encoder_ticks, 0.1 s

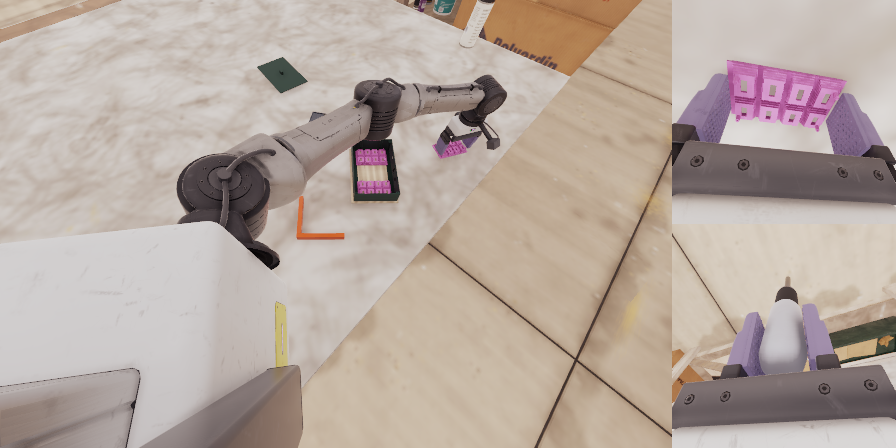R joints 120 51 -99 103 100 -105 -68, 502 -302 1104, 10 -19 -98, -88 -47 1, 34. L joints 72 47 -72 41 78 -83 92, 624 559 785, 1 0 -100, -99 -17 0, 91. Torso joints 221. Base. Camera 167 60 1348, 5 42 -91, 99 -12 0
3412,2627,927,3224,3182,854,1278,34,2864,2581,1229,2511,2939,1102,3098,91,221,0,0,2048

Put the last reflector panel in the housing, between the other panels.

3413,2626,928,3222,3182,853,1277,13,2865,2578,1229,2506,2939,1102,3095,86,221,0,0,2048
